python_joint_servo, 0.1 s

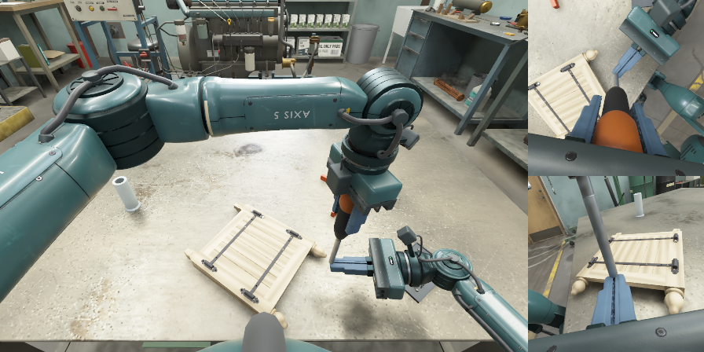R joints -3 41 -14 99 -64 63 -88, 383 -155 98, 17 96 -23, 98 -18 0, 1. L joints 96 -9 -89 79 -84 91 13, 383 -141 260, 1 -1 -100, -97 -26 0, 37. Torso joints 411. Base. Head 0 41. Camera 114 0 587, 75 0 -66, 0 -100 0
right.servo_j([-0.049, 0.711, -0.249, 1.731, -1.123, 1.096, -1.543])
right.gripper.move(0.001)
left.servo_j([1.680, -0.160, -1.551, 1.373, -1.473, 1.583, 0.225])
left.gripper.move(0.037)
torso.move(0.411)
base.move(0.000, 0.000, 0.000)
head.move(0.000, 0.716)

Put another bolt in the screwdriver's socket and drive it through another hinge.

right.servo_j([-0.053, 0.712, -0.248, 1.734, -1.122, 1.095, -1.544])
right.gripper.move(0.015)
left.servo_j([1.680, -0.161, -1.551, 1.371, -1.471, 1.585, 0.224])
left.gripper.move(0.027)
